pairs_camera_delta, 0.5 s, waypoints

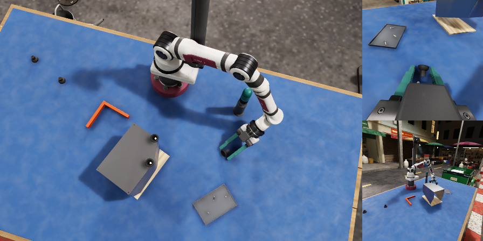R 184 128 1311, -65 60 47, -55 -79 26, 42. Camera 1307, -1 -30 -95

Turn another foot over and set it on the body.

position x=-8 y=+4 z=-3 rotation rx=+19.2 ry=+26.7 rz=-8.5
